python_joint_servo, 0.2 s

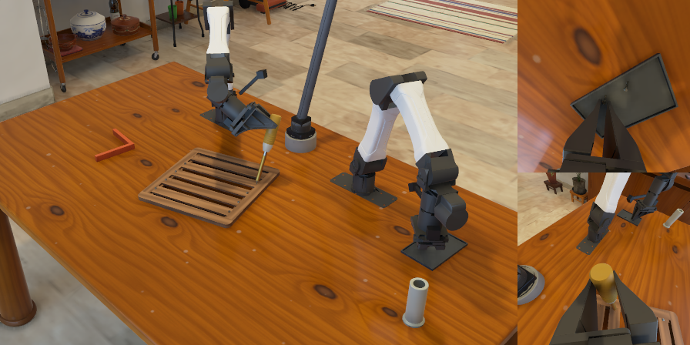R joints 48 1 116 29 43 107, 195 76 182, -30 77 -57, 77 54 33, 31. L joints -65 17 109 54 90 -21, 171 570 17, 0 0 -100, -69 73 0, 12. Camera 1321 1198 1026, -58 -61 -54, -72 69 -2
right.servo_j([0.831, 0.026, 2.030, 0.513, 0.744, 1.873])
right.gripper.move(0.031)
left.servo_j([-1.129, 0.304, 1.895, 0.943, 1.569, -0.370])
left.gripper.move(0.012)

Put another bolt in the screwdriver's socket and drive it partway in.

right.servo_j([0.830, 0.028, 2.026, 0.521, 0.739, 1.874])
right.gripper.move(0.021)
left.servo_j([-1.129, 0.310, 1.896, 0.936, 1.573, -0.370])
left.gripper.move(0.000)
